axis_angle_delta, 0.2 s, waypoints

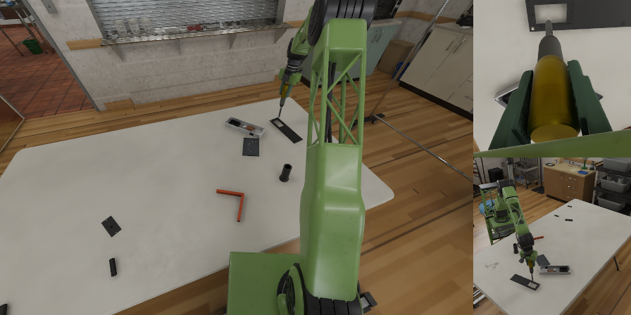R 993 -44 215, -6 11 -99, -71 -71 -3, 34. Base. Head 2 48. Camera 20 197 747, 67 2 -74, 3 -100 0

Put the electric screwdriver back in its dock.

position: -5.0 0.1 1.1; rotation: -0.04 -0.08 1.00 13.3; gripper: 0.0
base: 0.0 0.0 0.0
